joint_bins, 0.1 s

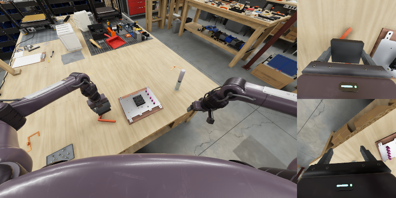R joints 97 74 -115 121 -62 -19 135, 429 -304 156, 26 -1 -97, 4 100 0, 88. L joints 63 55 -80 82 -75 -13 -33, 489 335 74, -1 0 -100, 55 -83 0, 90. Torso joints 774. Base. Head 0 55. Camera 128 0 714, 57 0 -82, 0 -100 0

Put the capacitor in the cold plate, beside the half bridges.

128 128 128 128 128 128 128 205 132 119 125 127 127 127 103 185 128 128 128 128 128 128
